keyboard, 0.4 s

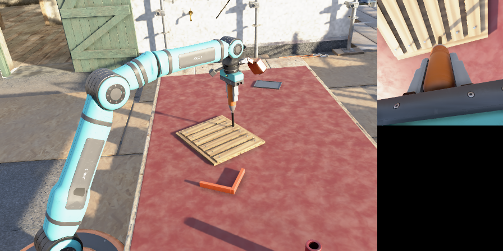R 138 659 1387, 2 100 0, -49 1 87, 34. Base. Camera 832, -4 49 87, 100 8 0

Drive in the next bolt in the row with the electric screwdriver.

> f2 x10
